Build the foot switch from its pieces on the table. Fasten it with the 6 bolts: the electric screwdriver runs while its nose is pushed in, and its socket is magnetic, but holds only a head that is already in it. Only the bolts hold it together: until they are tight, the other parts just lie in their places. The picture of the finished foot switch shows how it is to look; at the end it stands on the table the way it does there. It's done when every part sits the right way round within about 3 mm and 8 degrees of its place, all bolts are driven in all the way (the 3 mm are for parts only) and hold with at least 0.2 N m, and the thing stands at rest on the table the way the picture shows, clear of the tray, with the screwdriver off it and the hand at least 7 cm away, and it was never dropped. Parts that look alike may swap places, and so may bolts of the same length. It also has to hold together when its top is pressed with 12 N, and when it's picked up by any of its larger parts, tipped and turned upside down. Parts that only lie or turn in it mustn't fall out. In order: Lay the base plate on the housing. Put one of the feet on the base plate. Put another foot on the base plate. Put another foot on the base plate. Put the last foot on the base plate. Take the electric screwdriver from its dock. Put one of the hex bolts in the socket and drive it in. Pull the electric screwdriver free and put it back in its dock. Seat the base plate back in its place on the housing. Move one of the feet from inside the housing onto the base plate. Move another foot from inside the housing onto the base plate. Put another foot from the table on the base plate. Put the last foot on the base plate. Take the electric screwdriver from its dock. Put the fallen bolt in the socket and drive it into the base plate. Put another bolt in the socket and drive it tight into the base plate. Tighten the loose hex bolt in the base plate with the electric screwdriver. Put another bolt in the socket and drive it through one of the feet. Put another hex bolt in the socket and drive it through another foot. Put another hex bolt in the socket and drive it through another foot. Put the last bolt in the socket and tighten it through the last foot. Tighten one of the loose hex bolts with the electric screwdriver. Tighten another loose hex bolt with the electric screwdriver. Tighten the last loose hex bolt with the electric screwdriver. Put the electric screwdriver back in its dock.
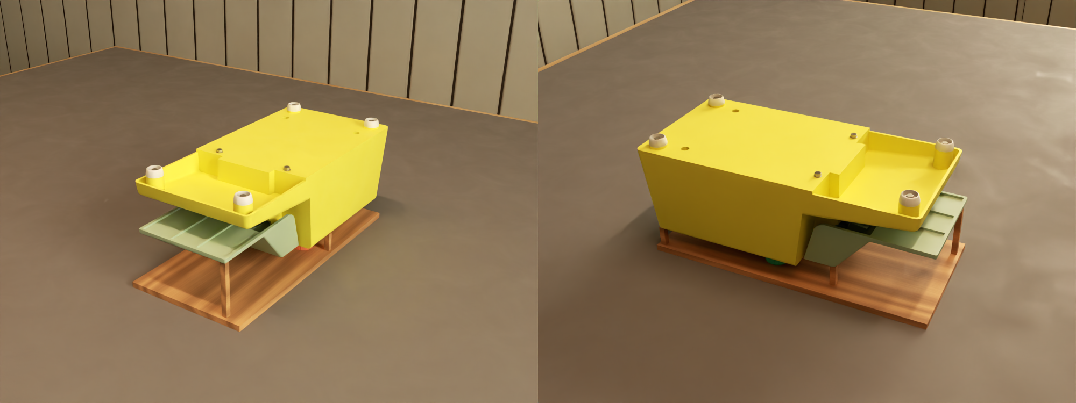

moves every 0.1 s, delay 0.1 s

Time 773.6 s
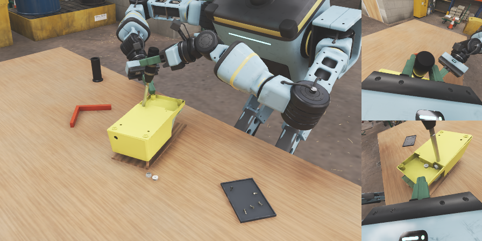C530 R478634526537550422410499456000e459587644 L473599508410533529533509594033e579604445

hold
hold
hold
hold
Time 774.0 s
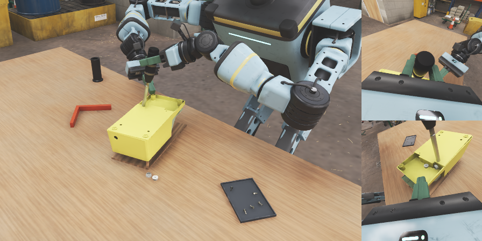C530 R478634526537550422410499456000e459587644 L473599508410532529533510594033e579604445

hold
hold
hold
hold
